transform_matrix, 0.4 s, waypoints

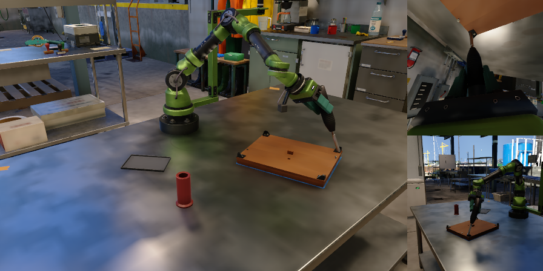R 532 220 172, 40 65 -65, -91 19 -37, 38. Camera 1079 -730 534, -71 57 -40, 63 78 -2
matrix: 0.116 -0.909 0.399 0.532 -0.736 0.191 0.649 0.220 -0.667 -0.369 -0.647 0.172; gripper: 0.038

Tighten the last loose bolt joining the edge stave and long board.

matrix: 0.107 -0.914 0.391 0.530 -0.740 0.190 0.645 0.219 -0.664 -0.359 -0.656 0.182; gripper: 0.028
